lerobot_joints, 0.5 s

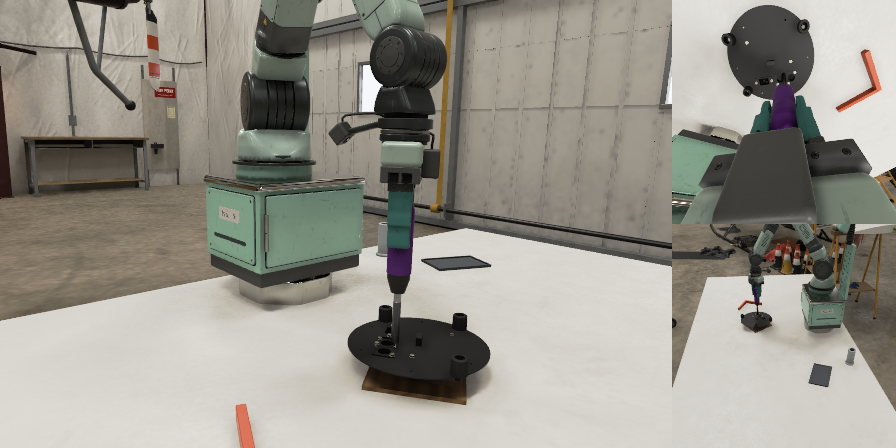R joints 21 29 14 123 -14 30 -33, 387 -92 956, 0 -1 -100, 60 -80 1, 33. Camera 806 -572 1091, -74 65 -19, 66 75 2
{"j1.pos": 20.8, "j2.pos": 28.5, "j3.pos": 14.3, "j4.pos": 123.5, "j5.pos": -14.4, "j6.pos": 29.5, "j7.pos": -32.7, "grip.pos": 35}

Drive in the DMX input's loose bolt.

{"j1.pos": 20.5, "j2.pos": 29.2, "j3.pos": 13.9, "j4.pos": 123.6, "j5.pos": -14.8, "j6.pos": 28.7, "j7.pos": -32.4, "grip.pos": 0}
